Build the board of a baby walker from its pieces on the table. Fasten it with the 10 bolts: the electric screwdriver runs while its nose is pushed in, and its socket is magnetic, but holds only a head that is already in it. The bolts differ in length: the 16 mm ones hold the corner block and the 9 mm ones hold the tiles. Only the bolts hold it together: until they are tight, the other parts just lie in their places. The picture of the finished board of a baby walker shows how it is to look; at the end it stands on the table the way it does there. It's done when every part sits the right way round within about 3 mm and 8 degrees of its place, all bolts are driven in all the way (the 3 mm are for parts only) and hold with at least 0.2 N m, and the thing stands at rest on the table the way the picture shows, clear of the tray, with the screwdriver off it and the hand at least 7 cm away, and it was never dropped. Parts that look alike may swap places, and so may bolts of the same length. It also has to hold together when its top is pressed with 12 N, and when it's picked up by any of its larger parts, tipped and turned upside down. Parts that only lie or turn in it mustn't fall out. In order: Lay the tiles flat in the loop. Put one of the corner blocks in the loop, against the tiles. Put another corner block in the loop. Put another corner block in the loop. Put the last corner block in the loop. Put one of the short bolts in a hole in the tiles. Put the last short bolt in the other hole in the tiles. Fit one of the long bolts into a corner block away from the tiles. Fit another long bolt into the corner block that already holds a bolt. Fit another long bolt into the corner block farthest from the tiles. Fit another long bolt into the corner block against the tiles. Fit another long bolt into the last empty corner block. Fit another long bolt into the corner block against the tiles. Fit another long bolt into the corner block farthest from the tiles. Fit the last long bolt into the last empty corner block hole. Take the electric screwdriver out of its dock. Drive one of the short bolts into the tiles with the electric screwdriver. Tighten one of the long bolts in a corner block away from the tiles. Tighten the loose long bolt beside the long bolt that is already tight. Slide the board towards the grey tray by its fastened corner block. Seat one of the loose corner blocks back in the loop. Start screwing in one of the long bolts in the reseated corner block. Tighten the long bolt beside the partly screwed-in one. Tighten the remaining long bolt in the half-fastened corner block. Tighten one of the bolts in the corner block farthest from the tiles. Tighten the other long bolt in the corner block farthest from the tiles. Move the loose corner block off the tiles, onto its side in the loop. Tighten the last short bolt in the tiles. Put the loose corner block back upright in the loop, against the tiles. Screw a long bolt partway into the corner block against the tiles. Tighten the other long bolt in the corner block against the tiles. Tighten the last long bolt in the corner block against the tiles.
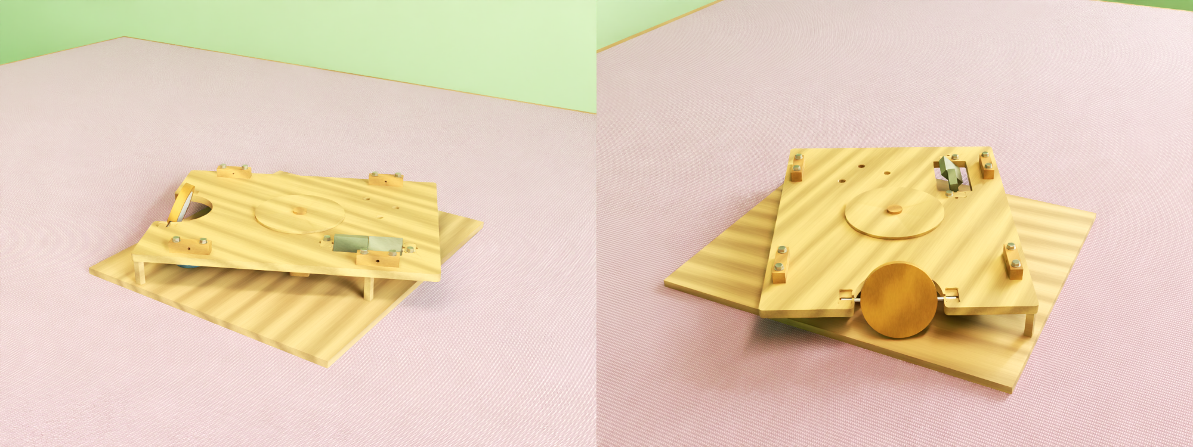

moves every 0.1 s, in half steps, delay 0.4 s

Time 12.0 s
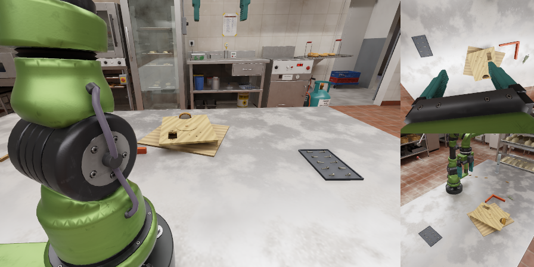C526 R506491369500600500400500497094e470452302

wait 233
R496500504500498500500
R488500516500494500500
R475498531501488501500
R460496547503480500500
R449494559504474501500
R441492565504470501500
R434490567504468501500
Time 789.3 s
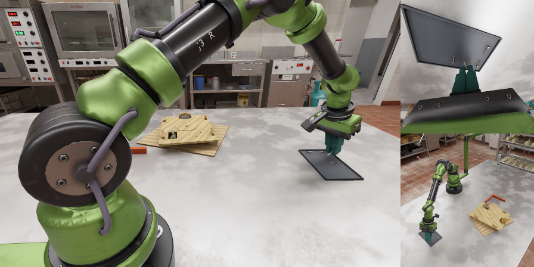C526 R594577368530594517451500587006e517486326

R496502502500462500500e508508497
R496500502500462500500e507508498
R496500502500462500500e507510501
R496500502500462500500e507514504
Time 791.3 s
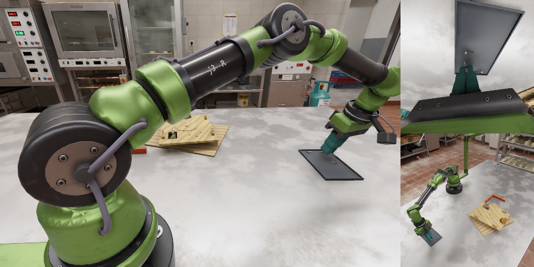C526 R590577369488594532406500466006e525502329

R499508499500476500500
R499508499500484500500
R500508500500492500500
R500506500500496500500
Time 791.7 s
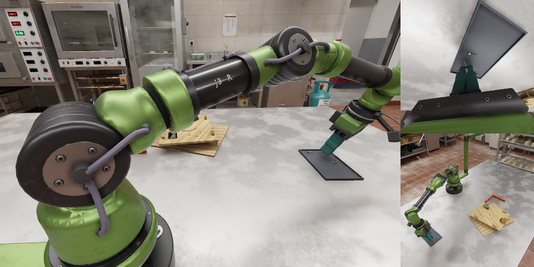C526 R589577368480594528419500442006e528510327

R500502500
hold
hold
hold
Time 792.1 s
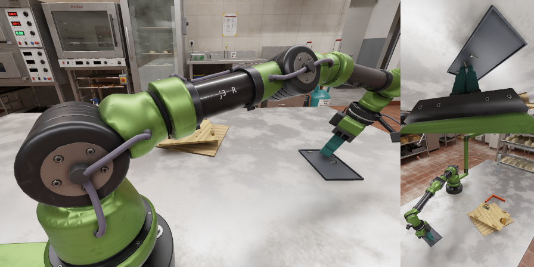C526 R589579368477594525427500431006e530516326

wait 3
R500502500
R500506500
R500510500
R500510500
R501508501
R500500500
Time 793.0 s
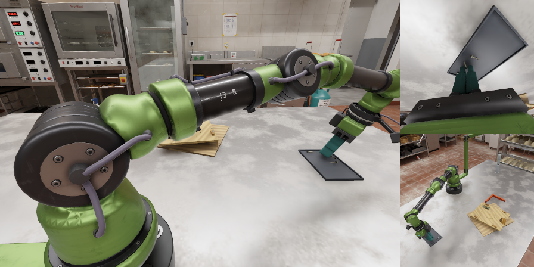C526 R589579368476594525428500431006e531516326

hold
hold
hold
hold
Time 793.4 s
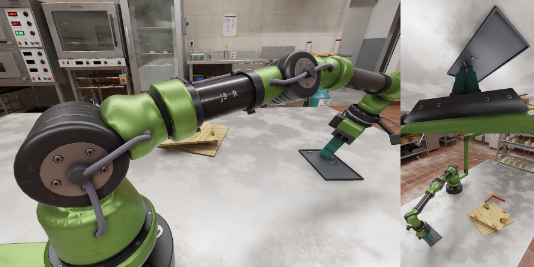C526 R589580368476594525428500431006e531517326

hold
hold
R500500500500500500514
R500500500500500500506
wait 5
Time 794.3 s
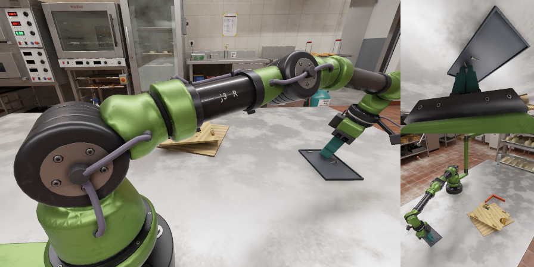C526 R589580368476594524428500431006e531517326

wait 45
R500494500
R500488500
R503474500499504499500
R504460501494512497504
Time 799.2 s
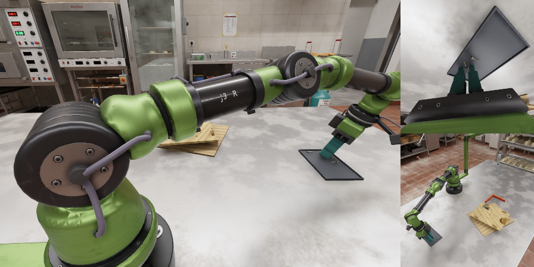C526 R589580368476594524428500431012e531517326

R509448502489524498500
R513444504483534498500
R514450502480544495500
R514460502477552493504
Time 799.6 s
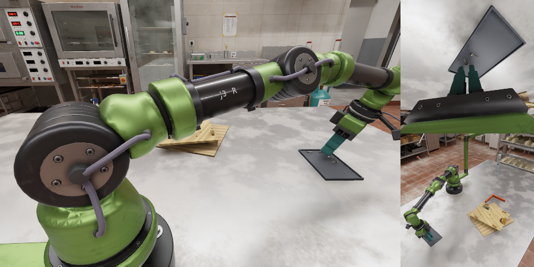C526 R589576368477594524426500433012e531515326

R513468504478558491497
R512478505478558488500
R512480505480558487500
R512484505482558487500
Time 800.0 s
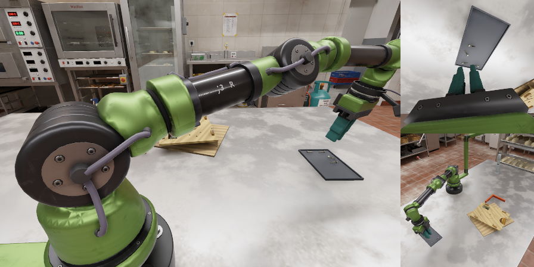C526 R592565369486598517410495456016e530513327

R511488502484558485500
R511490502486558482500
R511492502488560481500
R509492502492560479500
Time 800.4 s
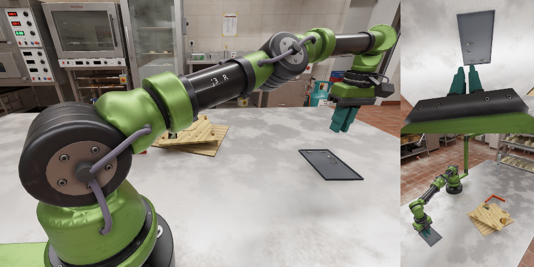C526 R595560370500600505400500498013e527511330

R508494500493558478500
R506494500495558476500
R506498497495558476500
R504498498499556475500
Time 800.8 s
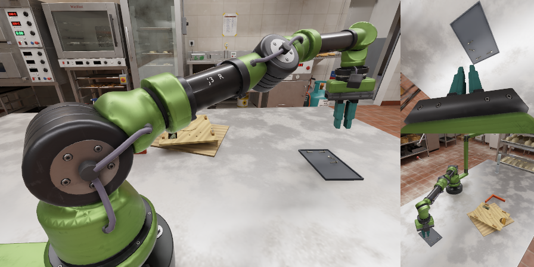C526 R597558370512599492409514539013e525512333

R503500497500556473500
R500502497503556473500
R497506494504556471500
R494506492506556470500e459500536
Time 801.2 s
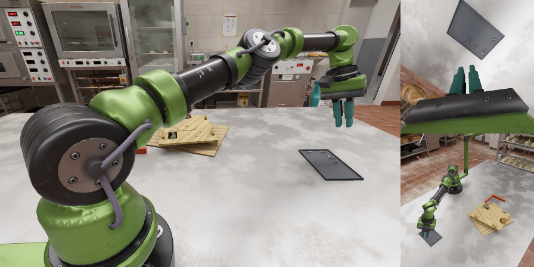C526 R598557370524595481437530572013e519509339

R491508492508556470500
R491512492511554470500
R490514491513554468500
R490516491514554470500
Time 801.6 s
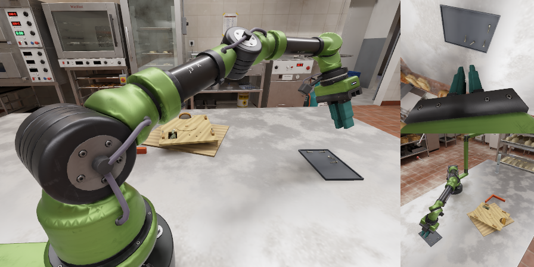C526 R598558369533590472478537590013e513508345

R488522489515552468500
R490530488517550469500
R490534491517546472500
R490532493516540477500
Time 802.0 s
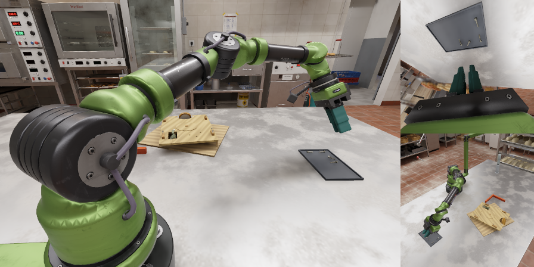C526 R596560367540584464524528593013e504509352

R491528495510530483500
R496520496508518488500
R498510496504508493500e492514506
hold
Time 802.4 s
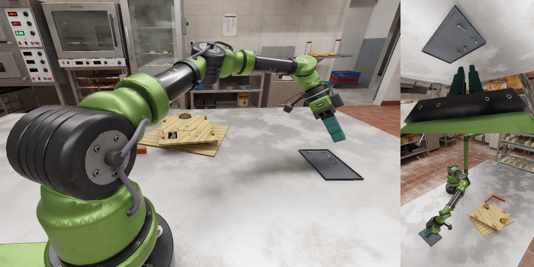C526 R594566365544580459559509581013e498513357

R499500501500500500500
hold
R500500500
hold
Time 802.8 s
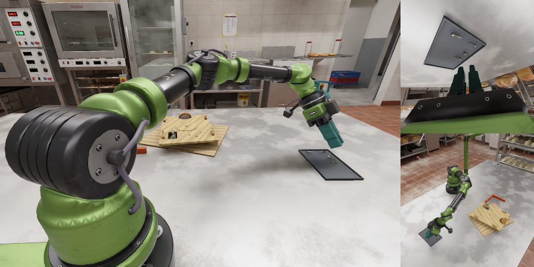C526 R593570364546578458568500573013e495517359

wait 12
R500502500
R500506500
R500514500
R500524500500498500500
R499530501500496500500
R497526503
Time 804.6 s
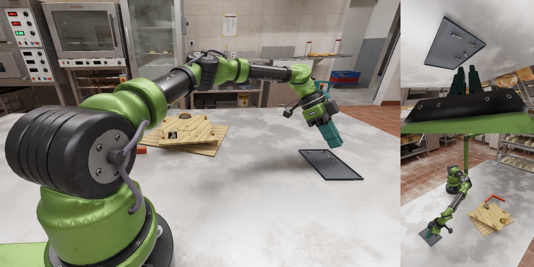C526 R593570364545579458568500573013e495517359

R499518501
hold
hold
hold
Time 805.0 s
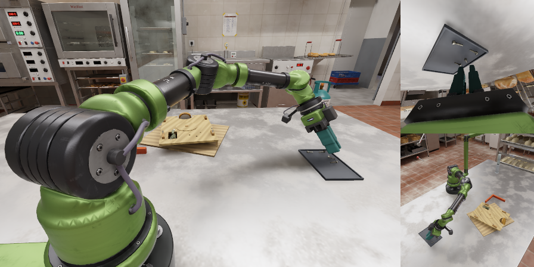C526 R593574364546578459567500574013e495519360

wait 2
R500500500
R500502500
R500506500
R500508500
R501510501
R500510500
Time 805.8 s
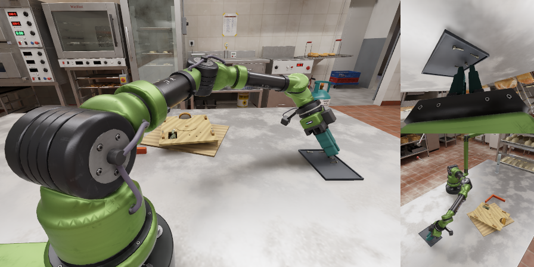C526 R593576364546579459567500574013e495520360

R500510500
R499510499
R499508499
R499510499
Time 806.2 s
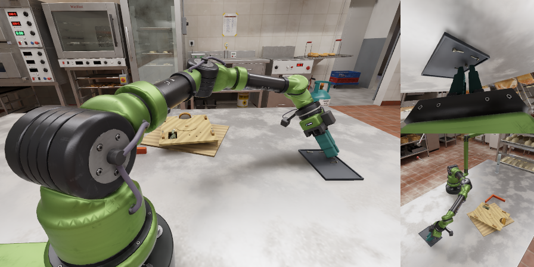C526 R593578365546579459567500574013e495521360

R500500500
hold
hold
hold
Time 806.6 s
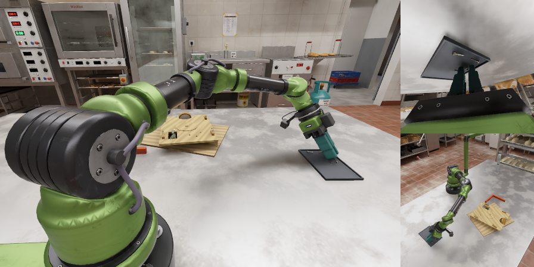C526 R593579365547578459567499574013e495521360

hold
hold
R499500499500500500495
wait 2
R500500500500500500504
R500500500500500500504
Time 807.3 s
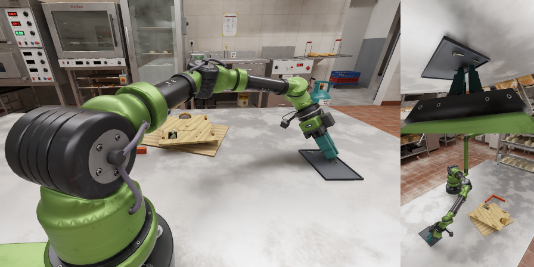C526 R593579365546579459567500574013e495521360

R500500500500500500504
hold
hold
hold
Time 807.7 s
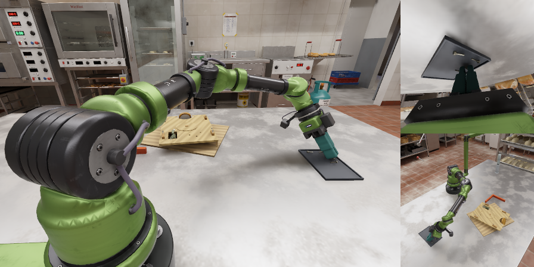C526 R593579364546579459567500574007e495521360

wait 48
R500496500
R500490500
R496478504500498503500
R489466515502496504500
R477458531507494507500
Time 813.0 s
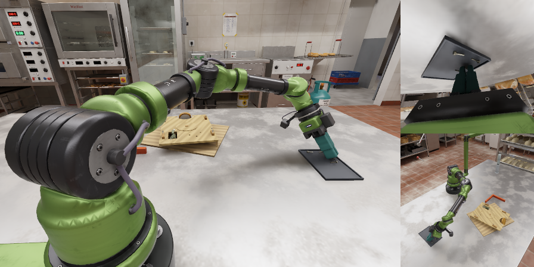C526 R593579364546579459567500574006e495521360

R465454544510492509500
R453452555515488513500
R446456562516486518500
R439466567518486519500
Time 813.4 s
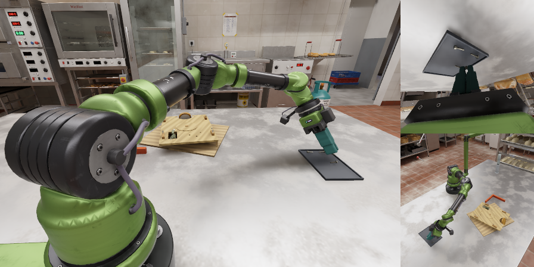C526 R592575366546579460566500575006e494518360

R431476567517484520500
R427484566517484520500
R427488569515484522500
R425490567514484523500
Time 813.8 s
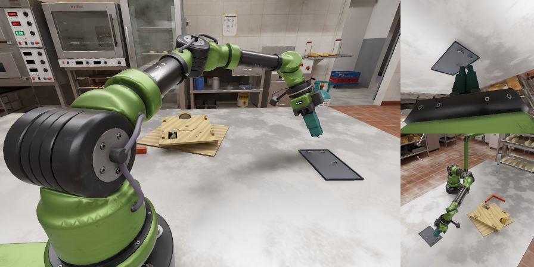C526 R582565377541587472559498580006e489508360

R425488564514484523500
R422490559514484523500
R419492553513482525500e483484498
R415494552511482526500
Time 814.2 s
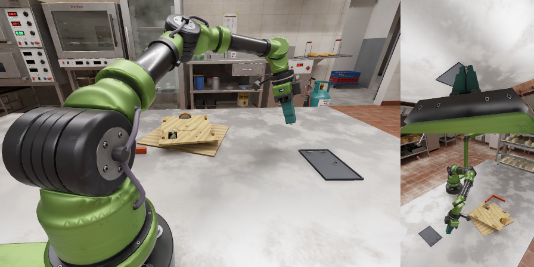C526 R567561391529595487550497587006e484500359

R415494552511484526500
R410498548510484528500
R407502543508482529500
R408504538507482528500
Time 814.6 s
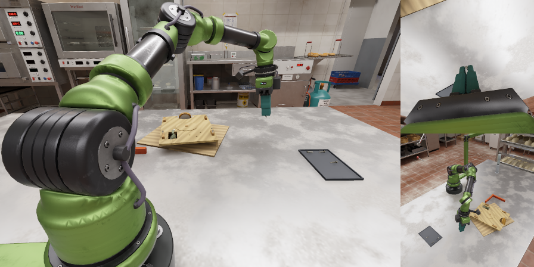C526 R550559404513599499539496592006e481496358

R412506534507482528500
R412508531506482529500
R408508530503482530500
R402508527501482528500
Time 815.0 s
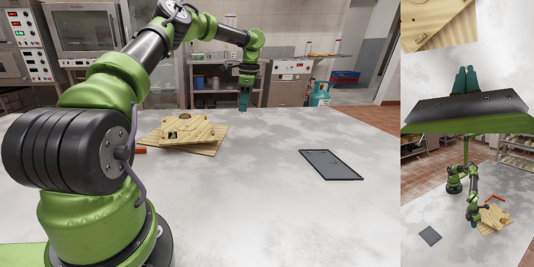C526 R531559414492600506528496596006e479494357

R398506523500482530500
R396506516500484530500e485514511
R399506510500484530500
R401508507497482530500
